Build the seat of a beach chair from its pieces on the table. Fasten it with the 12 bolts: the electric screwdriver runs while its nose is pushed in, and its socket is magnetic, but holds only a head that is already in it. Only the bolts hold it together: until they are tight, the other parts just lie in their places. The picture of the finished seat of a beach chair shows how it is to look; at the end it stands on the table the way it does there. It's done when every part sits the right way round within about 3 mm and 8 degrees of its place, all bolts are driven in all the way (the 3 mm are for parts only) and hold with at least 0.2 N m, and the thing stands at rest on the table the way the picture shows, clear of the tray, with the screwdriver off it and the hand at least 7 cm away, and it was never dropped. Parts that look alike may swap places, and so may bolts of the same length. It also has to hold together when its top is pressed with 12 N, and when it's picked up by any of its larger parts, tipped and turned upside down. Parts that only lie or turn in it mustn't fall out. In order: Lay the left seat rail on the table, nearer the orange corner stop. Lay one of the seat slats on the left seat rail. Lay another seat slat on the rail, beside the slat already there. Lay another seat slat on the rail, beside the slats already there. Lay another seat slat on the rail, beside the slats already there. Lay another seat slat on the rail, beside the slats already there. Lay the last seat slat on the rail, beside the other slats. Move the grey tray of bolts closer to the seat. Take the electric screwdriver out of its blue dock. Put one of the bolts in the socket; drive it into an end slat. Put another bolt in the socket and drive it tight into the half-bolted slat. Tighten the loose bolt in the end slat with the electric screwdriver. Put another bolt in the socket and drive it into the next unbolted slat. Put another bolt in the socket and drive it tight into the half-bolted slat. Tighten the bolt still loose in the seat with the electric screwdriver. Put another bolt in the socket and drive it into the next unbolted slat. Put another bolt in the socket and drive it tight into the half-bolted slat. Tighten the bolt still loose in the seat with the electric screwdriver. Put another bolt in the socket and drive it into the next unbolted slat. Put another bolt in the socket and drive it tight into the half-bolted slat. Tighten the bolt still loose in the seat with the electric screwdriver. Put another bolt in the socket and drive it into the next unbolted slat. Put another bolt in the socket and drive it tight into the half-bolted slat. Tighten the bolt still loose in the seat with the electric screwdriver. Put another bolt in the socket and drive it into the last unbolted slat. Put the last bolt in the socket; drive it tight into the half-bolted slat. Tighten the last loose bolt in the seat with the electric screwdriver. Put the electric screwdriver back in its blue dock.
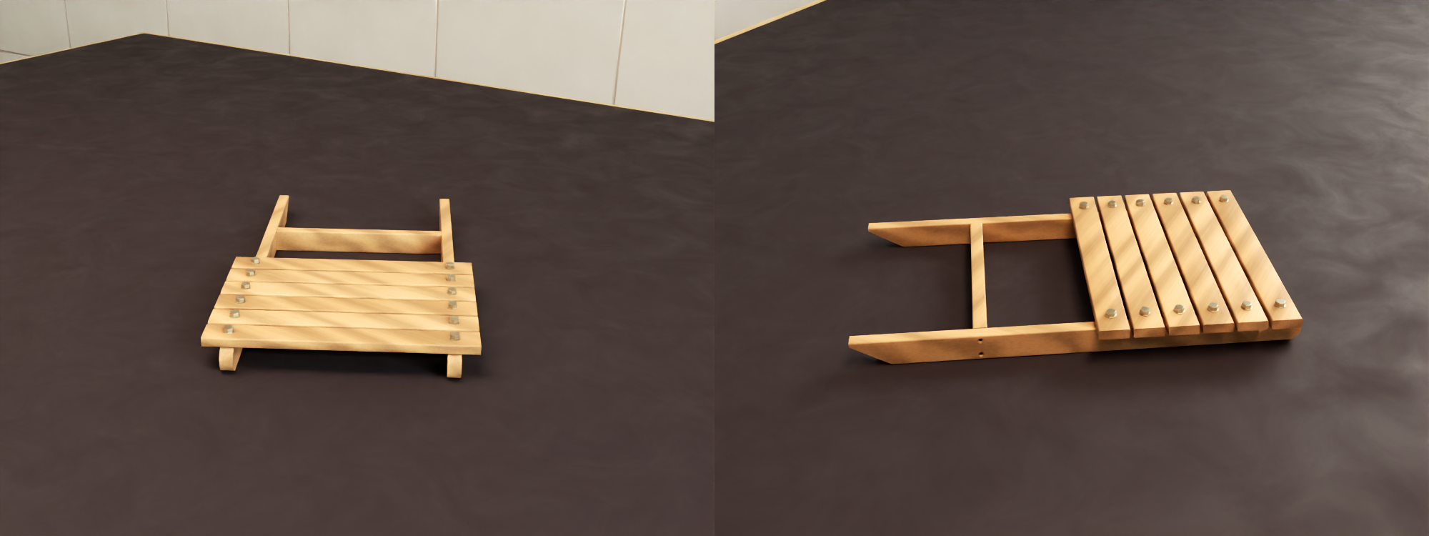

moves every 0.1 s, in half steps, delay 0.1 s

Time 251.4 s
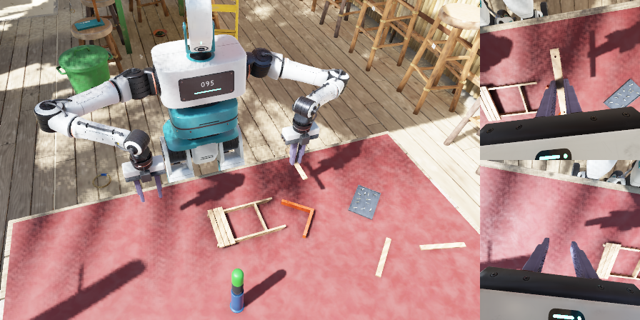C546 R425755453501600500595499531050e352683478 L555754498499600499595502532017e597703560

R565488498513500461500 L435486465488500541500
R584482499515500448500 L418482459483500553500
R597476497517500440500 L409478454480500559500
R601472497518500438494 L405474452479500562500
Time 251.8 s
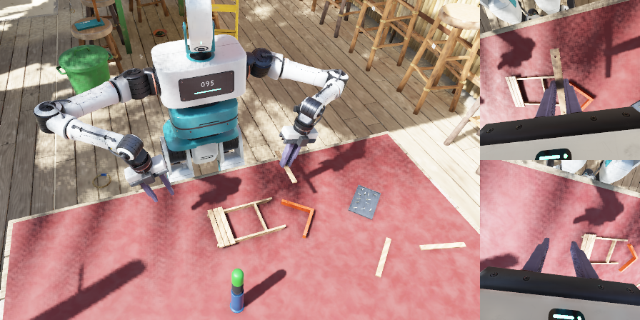C546 R438752453528596510591471529053e350685479 L542751491471595490590531531017e597705562

R600470495520500437500 L406470449480500563500
R600468495520500437493e509528491 L408468448480500563500
R599468493520502437500 L408468450479500562500
R597468494520502437500 L411468451479500562500
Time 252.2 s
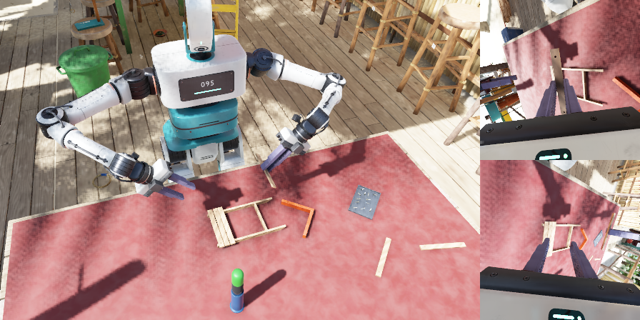C546 R460745453567570523567429522046e351691478 L522745480432569477566572522017e595711564

R593466495518500438500 L414466452480500563500
R587466493517500440500e540590485 L419468453481498561500e458578482
R580468492517502443500e548608492 L427468458483498555500
R563474495515502453503 L440472467487498546500
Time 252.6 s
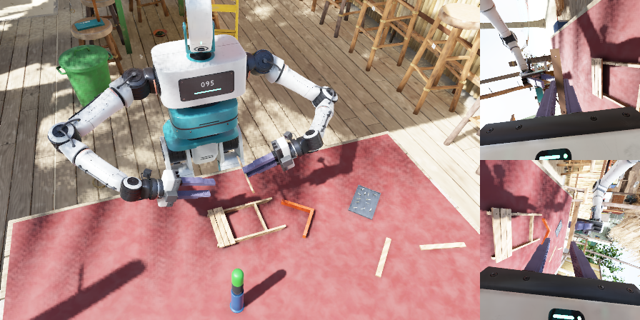C546 R480738452590529531528404508046e359706474 L504738469409527470526596509017e588727560

R544482496511502466500e538574507 L459480479491498533500
R524488498506502481500 L478488489494498517500
R509496500502502492500 L491496496497500506500
R502498499501500497495 L497500499
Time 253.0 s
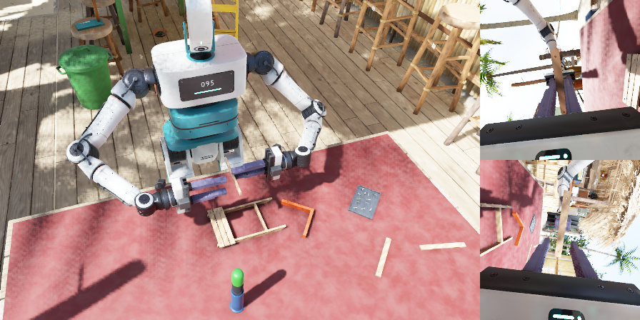C546 R490733451595502532502400499049e367722475 L495733464405501467500600501017e579739557

hold
R500500500
hold
hold
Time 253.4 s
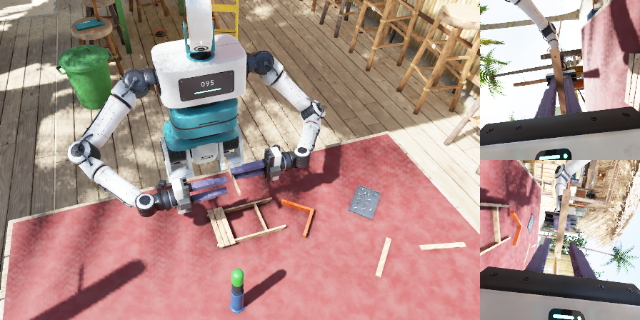C546 R491733451595501532501400499044e367722475 L495733464405500468500600500017e579739557

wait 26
R505500502500500500494
R514500504e507512501
R522500506500500500488
R528500510e517522502
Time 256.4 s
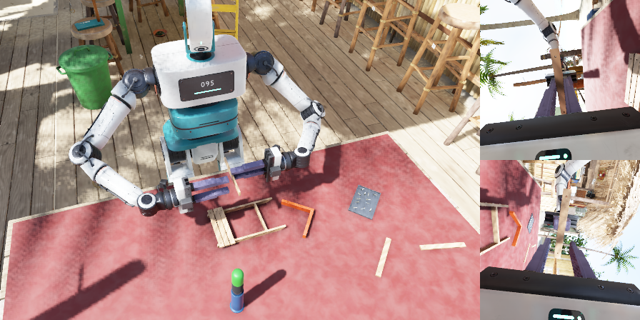C546 R493733451595501532501400499036e368723475 L495734464405500468500600500017e579739557

R528500510497500499500
R519502506e514518504
R508500502
R503500501
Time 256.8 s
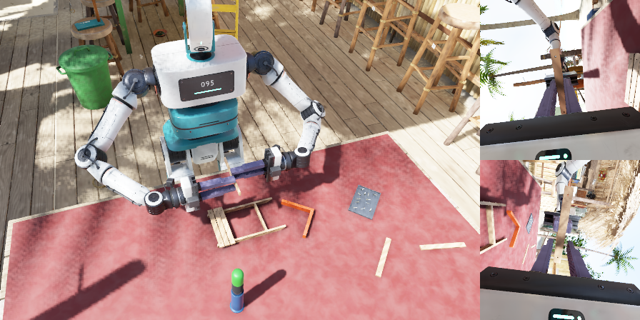C546 R498733453595501532501400500032e372727475 L495733464405500468500600500017e579739557

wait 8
R500500500500500500468
hold
hold
hold
hold
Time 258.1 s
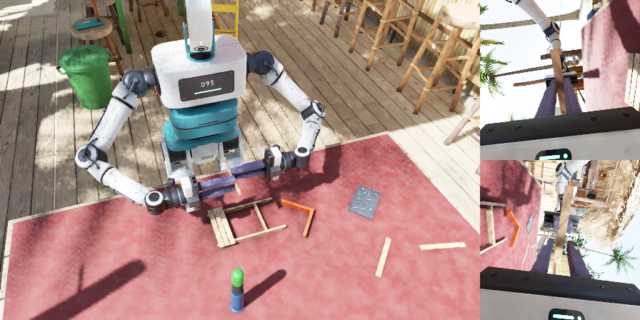C546 R498733453595501532501400500029e372728475 L495733464405500468500600500017e579739557

hold
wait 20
L500500500501500502519
hold
hold
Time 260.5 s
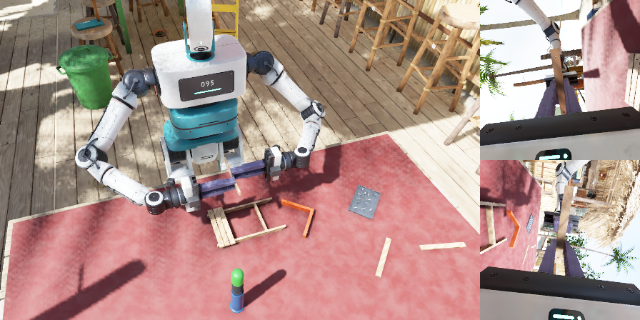C546 R498733453595501532501400500017e372728475 L495733464405500468500600500017e579740557

hold
hold
hold
hold
L508500502
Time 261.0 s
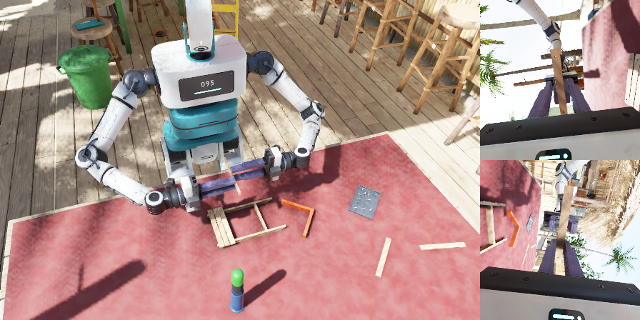C546 R498733453595501532501400500017e372728475 L495734464405499468499600500036e578740557

L520498507
R501502502501500502500 L539502513502500495500
R503506501500500504500e501506502 L555506520503500489505
R506518499495500516500e505500497 L569516530508500473500
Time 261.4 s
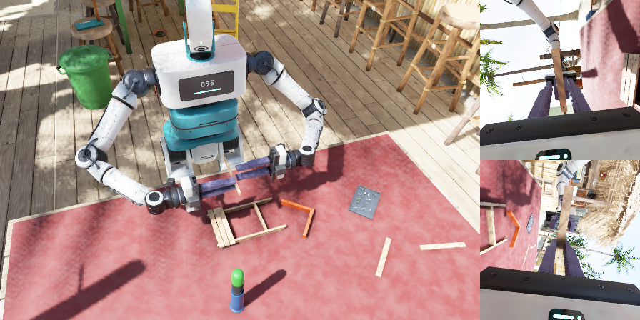C546 R498734453595502532502400500017e372728475 L501734466406502467502600501036e580738559

R512534498491500530500 L574526539514502456500
R520548496485500547500 L579534548519502439500
R521566493483500560500 L584542552522500428500
R520570491480500563500 L589542554525500425503
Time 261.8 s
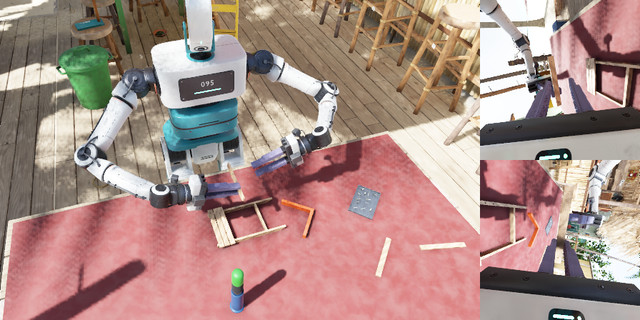C546 R502742453590530531528404509017e374723471 L517740475413540470538591513041e591722567

R519570489479500566500 L593540554525500425505
R517568489479502569500 L595538553524502423500
R514566488478502567500 L596536554524502423503
R513564486479502566500 L592532552524500427500
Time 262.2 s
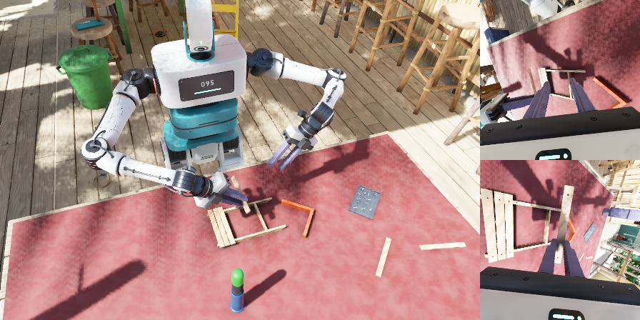C546 R506758451564573522570432523017e387706459 L537748487451585483581552527049e597707568

R511562487479502566500 L588528548523500430500
R511560487478500567500 L570518537517500445500
R511556487478500567500 L547510527512502464500
R509550488479502562500 L522506515508502482500
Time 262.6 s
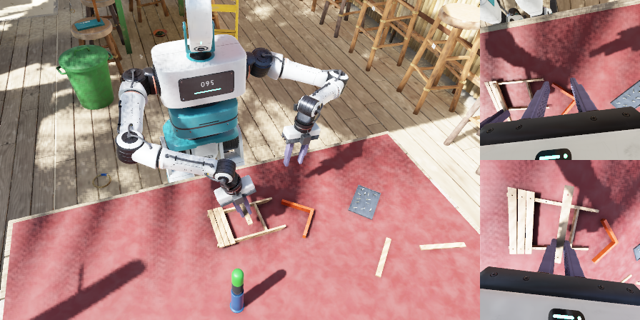C546 R509772448520598507593479530017e417694456 L554753497494600496594506533049e597704561

R508544489481502556500 L506504506
R508534493486500544500
R506524499490498531500
R503516501494498515500
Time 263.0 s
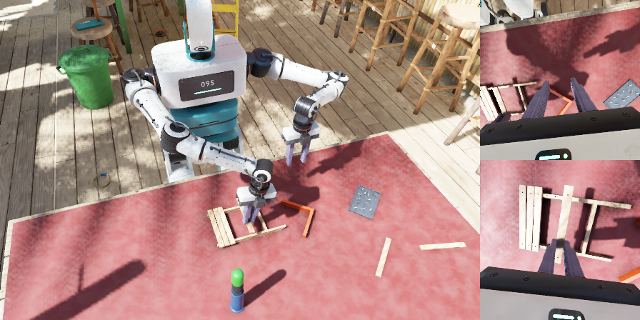C546 R510780446481598494594520529017e449695468 L556754498500600499594501533049e596705560

R501506502498500505500
R501502502
hold
hold
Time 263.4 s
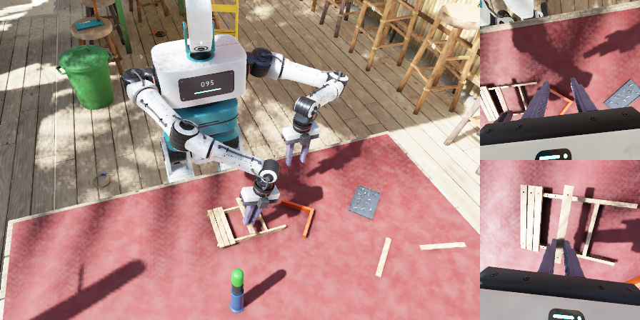C546 R511782446477597492592525529017e456698473 L555754498499600499595501533049e596705560

hold
L500500500499500498500
hold
hold
hold
